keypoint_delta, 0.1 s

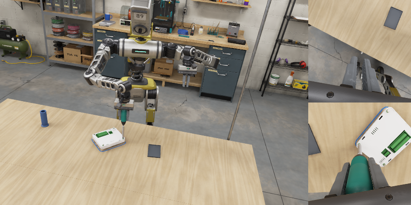R -105 847 1276, 0 100 0, -100 0 3, 34. L 259 668 1435, 1 98 -21, -100 0 -7, 11. Base. Camera 1036, 5 49 87, 100 -9 0

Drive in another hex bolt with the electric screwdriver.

R500504500466500501534500499 L500500500 B500500500
